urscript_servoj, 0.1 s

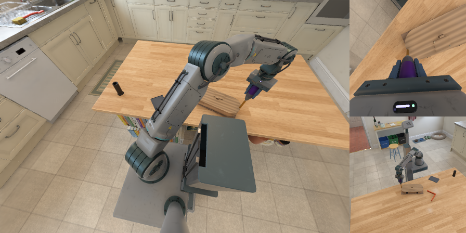R joints 122 45 -29 66 21 74 -19, -401 -430 186, -1 0 -100, 77 -64 -1, 34. Torso joints 431. Base. Head -80 58. Camera -65 82 668, 9 -52 -85, -99 -17 0
servoj([2.1207, 0.7783, -0.5106, 1.1475, 0.3591, 1.2938, -0.3328])
rq_move(175)
set_torso([0.431])
set_base([0.000, 0.000, 0.0000])
set_head([-1.3975, 1.0138])

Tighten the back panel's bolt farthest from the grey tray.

servoj([2.1279, 0.7795, -0.5015, 1.1406, 0.3581, 1.3044, -0.3600])
rq_move(198)
set_base([0.000, 0.000, -0.0002])
set_head([-1.3953, 1.0138])
